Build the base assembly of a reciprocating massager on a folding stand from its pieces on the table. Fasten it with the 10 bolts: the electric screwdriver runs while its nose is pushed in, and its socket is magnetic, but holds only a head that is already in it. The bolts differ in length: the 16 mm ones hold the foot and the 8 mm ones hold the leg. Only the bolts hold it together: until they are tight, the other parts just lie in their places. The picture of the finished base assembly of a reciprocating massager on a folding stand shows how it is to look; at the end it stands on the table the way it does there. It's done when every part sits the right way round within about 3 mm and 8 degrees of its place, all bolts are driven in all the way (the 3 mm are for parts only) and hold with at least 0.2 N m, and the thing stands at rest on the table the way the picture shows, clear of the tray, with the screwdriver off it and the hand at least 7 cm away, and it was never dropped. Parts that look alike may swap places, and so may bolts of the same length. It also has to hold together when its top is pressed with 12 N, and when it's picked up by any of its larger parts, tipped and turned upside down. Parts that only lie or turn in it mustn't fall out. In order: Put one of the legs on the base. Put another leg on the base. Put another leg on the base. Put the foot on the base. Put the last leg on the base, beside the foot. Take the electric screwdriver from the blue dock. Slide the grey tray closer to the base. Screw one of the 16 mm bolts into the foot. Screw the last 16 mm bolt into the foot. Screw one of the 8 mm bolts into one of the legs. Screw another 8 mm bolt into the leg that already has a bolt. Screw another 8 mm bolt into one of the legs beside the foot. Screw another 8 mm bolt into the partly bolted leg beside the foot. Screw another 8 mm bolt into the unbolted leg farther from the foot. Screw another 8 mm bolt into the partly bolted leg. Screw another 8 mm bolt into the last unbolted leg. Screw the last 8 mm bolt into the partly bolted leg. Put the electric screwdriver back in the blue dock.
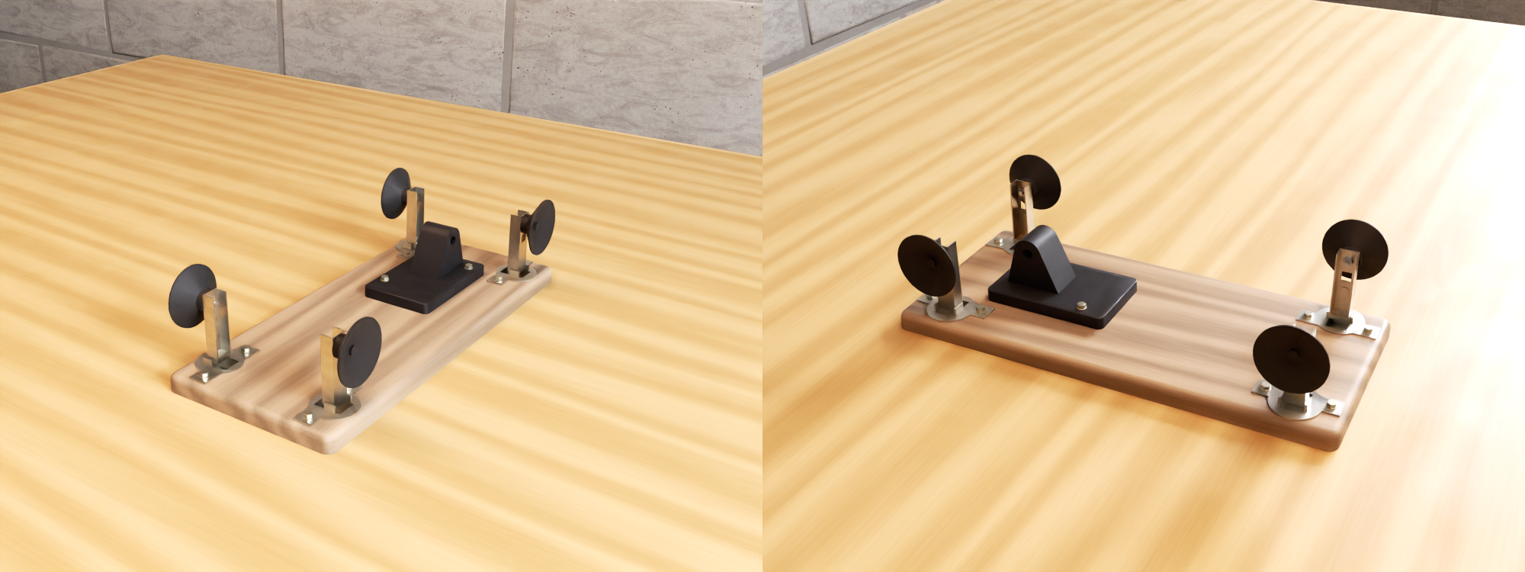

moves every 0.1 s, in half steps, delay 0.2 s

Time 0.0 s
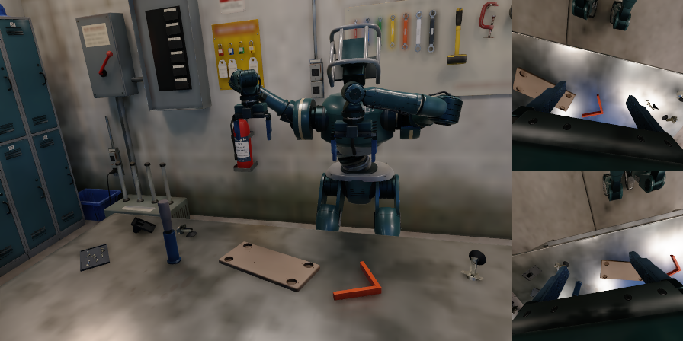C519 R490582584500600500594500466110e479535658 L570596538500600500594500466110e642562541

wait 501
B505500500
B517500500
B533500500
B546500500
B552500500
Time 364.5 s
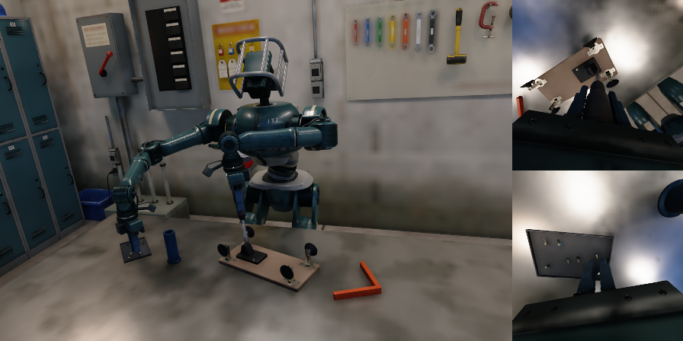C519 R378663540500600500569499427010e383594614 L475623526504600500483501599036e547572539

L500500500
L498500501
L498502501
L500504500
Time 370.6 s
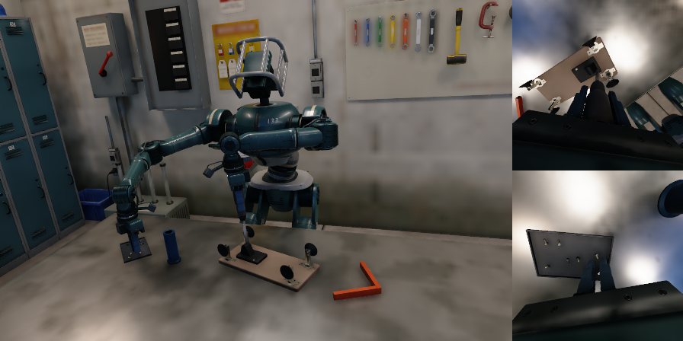C519 R378663540500600500569499427010e383594614 L476624527504600500483501599036e547573539

hold
hold
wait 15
L500502500
L500498500
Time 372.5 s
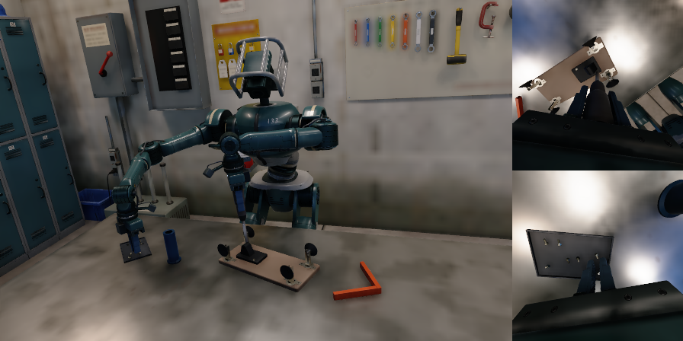C519 R378663540500600500569499427010e383594614 L476624527504600500483501599036e547573539

L500496500
hold
L499496498
hold
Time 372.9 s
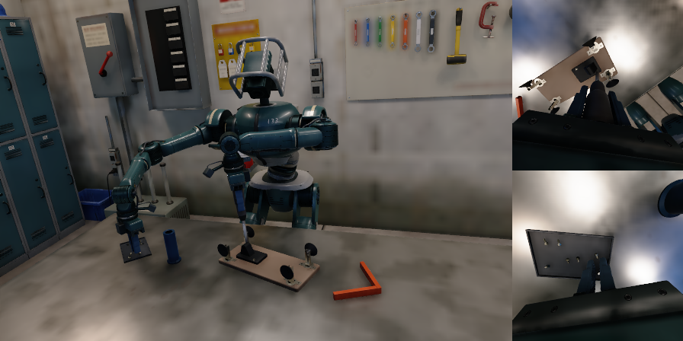C519 R378663540500600500569500427010e383594614 L476623527505600500483501599036e547572539

hold
hold
hold
hold
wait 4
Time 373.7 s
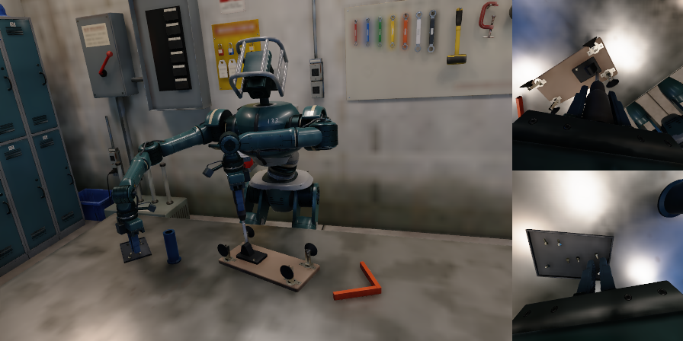C519 R378663540500600500569499427010e383594614 L475623526504600500483501599036e547572539

hold
hold
hold
hold
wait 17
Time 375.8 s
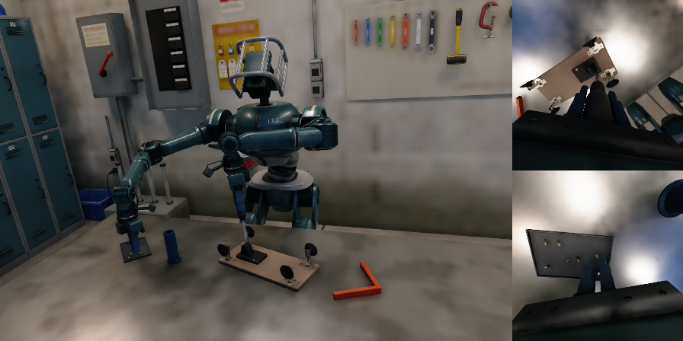C519 R378663540500600500569499427010e383594614 L475623526504600500483501599036e547572539

hold
hold
hold
hold
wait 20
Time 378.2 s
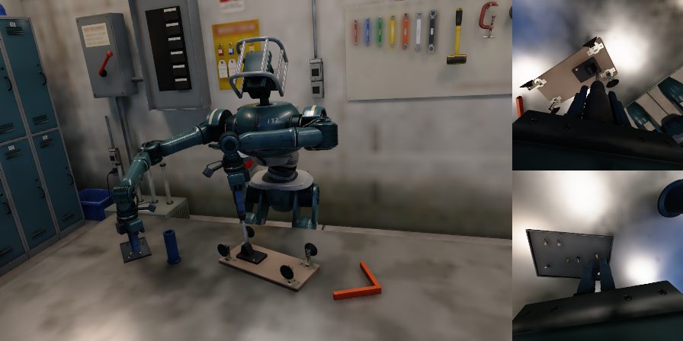C519 R378663540500600500569499427010e383594614 L475623526504600500483501599036e547572539

hold
hold
hold
hold
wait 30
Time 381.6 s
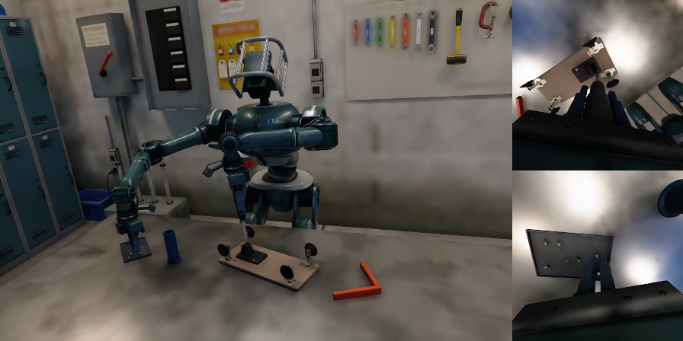C519 R378663540500600500569499427010e383594614 L475623526504600500483501599036e547572539

L502498499
hold
L503498497
L502498499
hold
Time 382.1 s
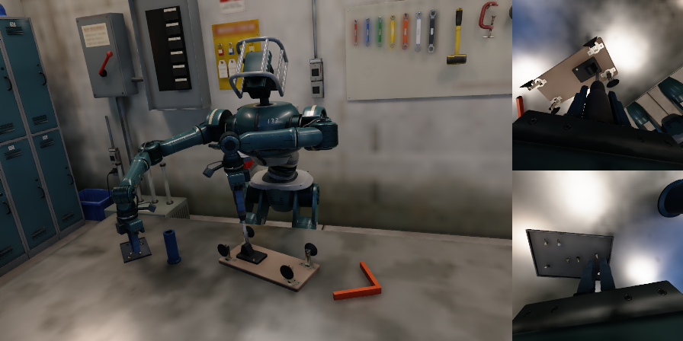C519 R378663540500600500569499427010e383594614 L476623526504600500483501599036e547572539

hold
hold
hold
hold
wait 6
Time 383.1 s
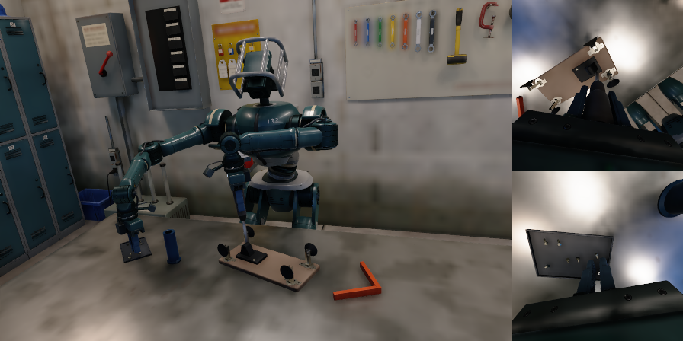C519 R378663540500600500569499427010e383594614 L476623526504600500483501599036e548572539

hold
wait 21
L500498503
hold
L498498501
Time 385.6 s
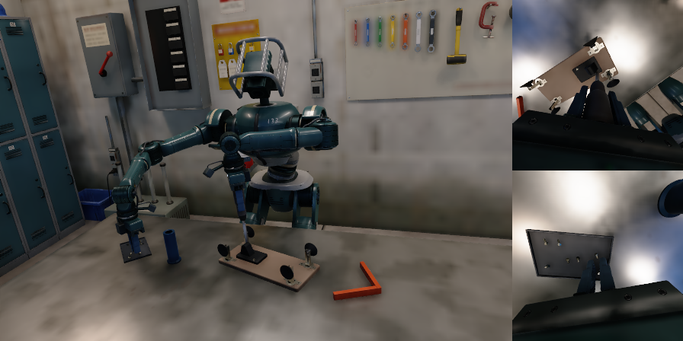C519 R378663540500600500569499427010e383594614 L476623526504600500483501599036e548572539

hold
L500500500
L500502500
L500504500
L500502500
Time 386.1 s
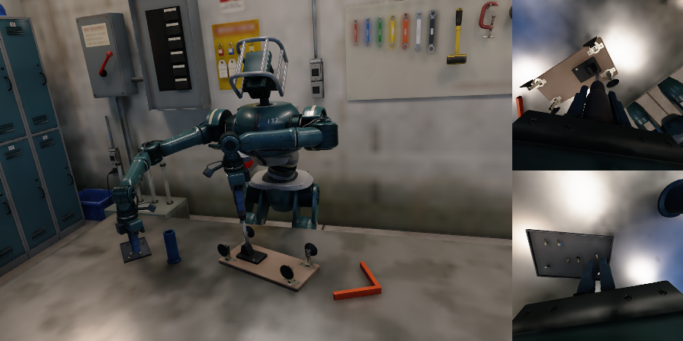C519 R378663540500600500569499427010e383594614 L476623526504600500483501599036e547572539

hold
hold
hold
hold
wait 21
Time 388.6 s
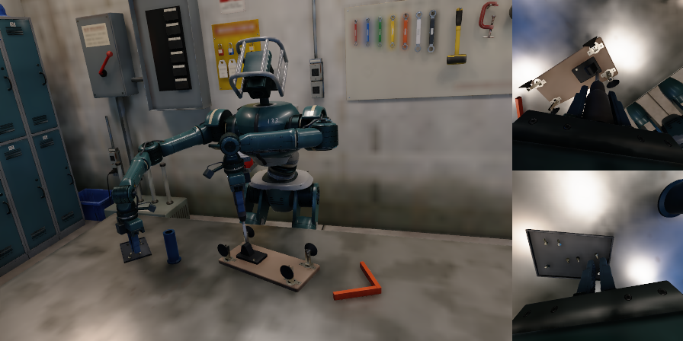C519 R378663540500600500569499427010e383594614 L476624526505600500483501599036e547573539

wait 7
L503500500
L503502500
L503504500
L501504502
L501502502
L501500502
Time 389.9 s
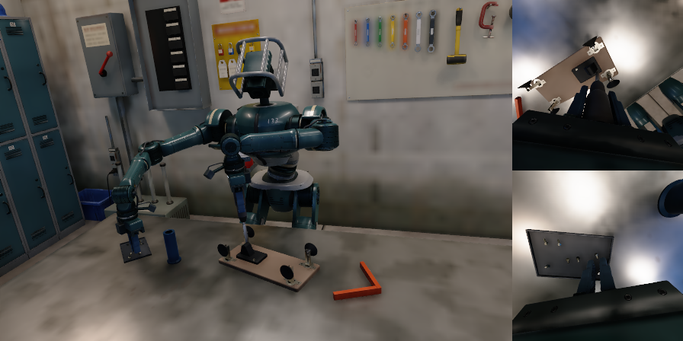C519 R378663540500600500569499427010e383594614 L476625526504600500483501599036e548573539

L500500500500500497500
L502500499
L502502499
hold
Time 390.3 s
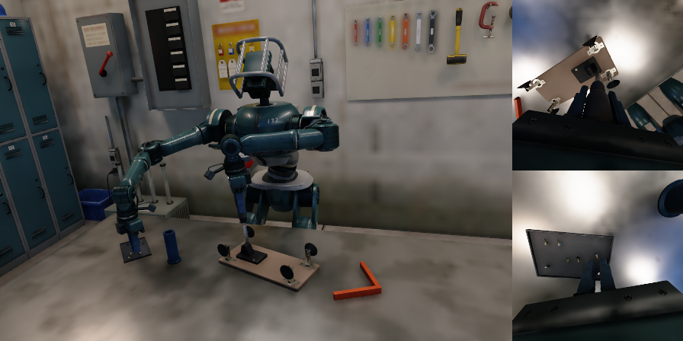C519 R378663540500600500569500427010e383594614 L476625526505600500483501599036e548574539

hold
hold
hold
hold
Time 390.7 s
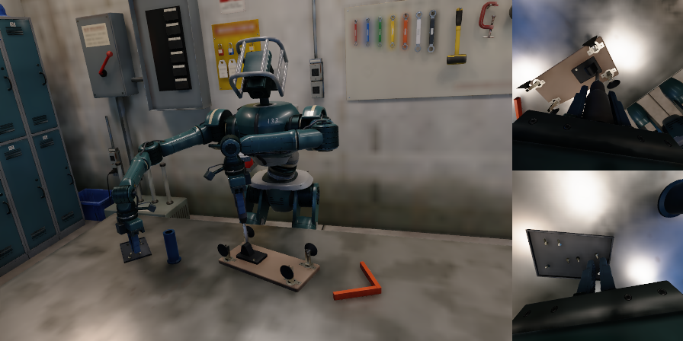C519 R378663540500600500569499427010e383594614 L476626526505600500483501599036e548574539

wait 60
L501500502
L500498500
L498496501
hold
hold
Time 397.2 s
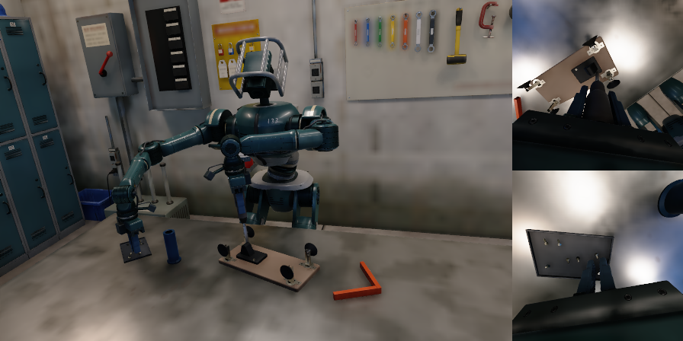C519 R378663540500600500569499427010e383594614 L476626526505600500483501599036e548574539

L500498500
hold
L500500500
L501500502
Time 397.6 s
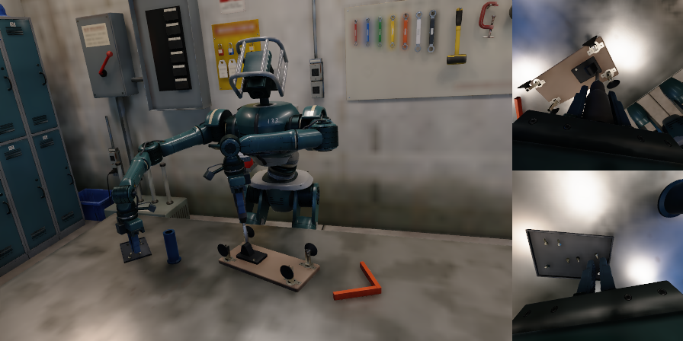C519 R378663540500600500569500427010e383594614 L476625526505600500483501599036e547573539

L501502502
L503502500
hold
hold
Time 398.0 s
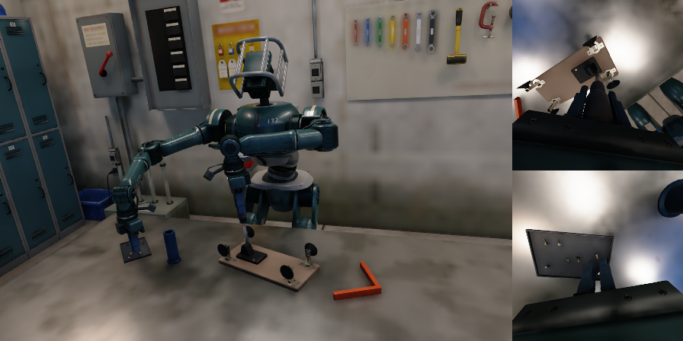C519 R378663540500600500569499427010e383594614 L476626527505600500483501599036e548574539

hold
hold
hold
hold
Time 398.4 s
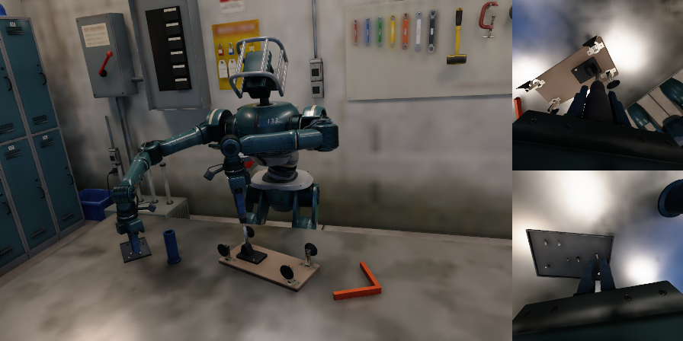C519 R378663540500600500569499427010e383594614 L476626526504600500483501599036e548574539

hold
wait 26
L501504502
L501506502
L501510502
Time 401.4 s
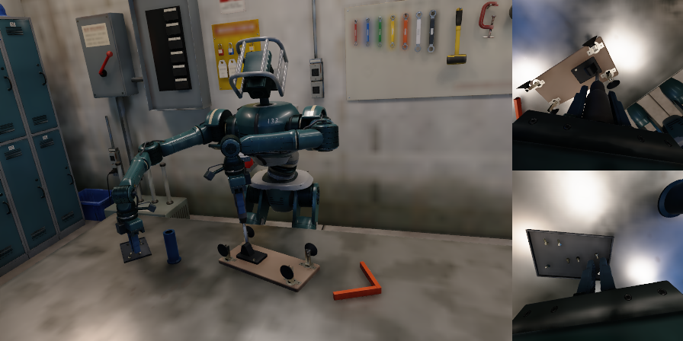C519 R378663540500600500569499427010e383594614 L476626527504600500483501599036e548574539

L500510500
L500510500
L500510500
hold
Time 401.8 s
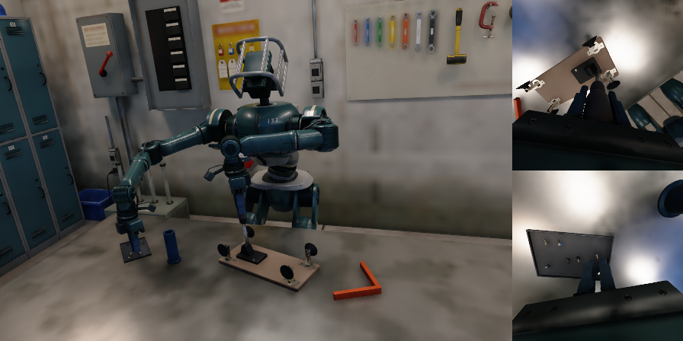C519 R378663540500600500569499427010e383594614 L476626527504600500483501599036e548574539

hold
hold
hold
hold
